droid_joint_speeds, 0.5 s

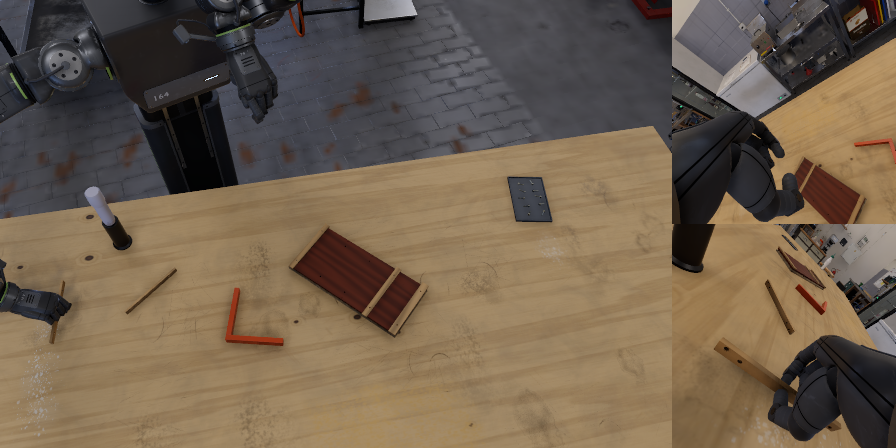R joints 38 86 -93 81 -13 43 53, 305 -470 26, 4 8 -100, 49 87 9, 0, tips 15 31 90, 16 45 92, 5 37 53, -9 36 47, -18 36 43. L joints 141 30 -100 117 100 -82 86, 410 37 509, 0 1 -100, -100 0 0, 11, tips 14 -23 90, 14 -56 92, 5 -36 62, -9 -34 55, -18 -33 50. Torso joints 771. Base. Camera 1072 -186 1200, -47 28 -84, 50 86 1

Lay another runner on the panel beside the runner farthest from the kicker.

[0.03, 0.04, 0.09, 0.60, 0.00, -0.56, 0.22, 1.00, 0.000, 0.000, 0.000, 0.000, 0.000, 0.000, 0.000, 0.000, 0.000, 0.000, 0.000, 0.000, -0.001, 0.000, 0.002, 0.00, 0.00, 0.00, 0.00, 0.00, 0.00, 0.00, 0.86, 0.000, 0.000, 0.000, 0.000, 0.000, 0.000, 0.000, 0.000, 0.000, 0.000, 0.000, 0.000, 0.000, 0.000, 0.000, 0.000, 0.000, 0.000, 0.000]
